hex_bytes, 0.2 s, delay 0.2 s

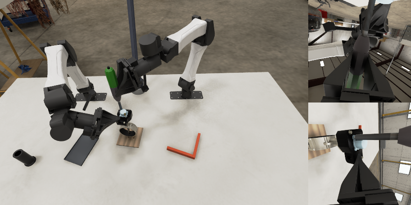R -167 518 381, 88 46 7, 46 -89 4, 0. L -155 414 423, -84 18 -51, 52 0 -85, 30. Camera 717, -3 75 66, 100 3 0

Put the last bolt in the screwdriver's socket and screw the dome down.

800800800800800800FFF805800801800800800BAF
